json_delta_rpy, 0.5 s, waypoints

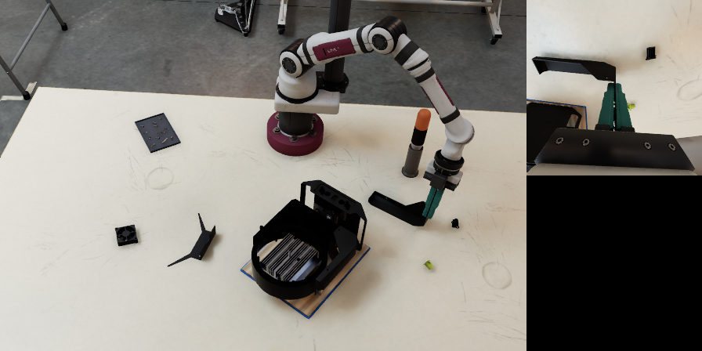R 317 359 61, 23 -13 -96, 50 87 0, 1. Camera 1338 30 1267, -68 -6 -73, -9 100 0

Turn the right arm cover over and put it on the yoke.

{"arm": {"position": {"x": 0.0, "y": -0.6, "z": 20.7}, "rotation": {"roll": 0.0, "pitch": 0.0, "yaw": -0.3}, "grip": 0.01}}
